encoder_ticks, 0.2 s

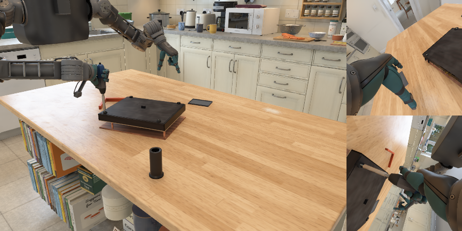R joints 49 41 -63 91 -47 67 17, 483 -19 210, 31 89 -34, -95 32 -3, 0, tips 65 96 78, 21 32 75, 5 29 62, -11 30 63. L joints 3 52 -6 129 32 -84 43, 471 329 189, 0 0 -100, -98 -18 0, 72, tips 15 13 123, 15 -106 124, 6 -44 75, -10 -40 66. Torso joints 362. Base. Camera 1432 -708 521, -62 69 -38, 75 67 -1
2610,2515,1335,3085,1515,2813,2237,0,65,96,78,21,32,75,5,29,62,-11,30,63,2080,2639,1974,3516,2408,1092,2535,72,15,13,123,15,-106,124,6,-44,75,-10,-40,66,362,0,0,2048

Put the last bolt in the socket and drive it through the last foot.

2609,2516,1336,3084,1516,2815,2235,0,65,96,80,21,32,70,5,32,58,-11,33,60,2080,2639,1974,3517,2408,1091,2536,72,15,13,123,15,-106,124,6,-44,75,-10,-40,66,362,0,0,2048
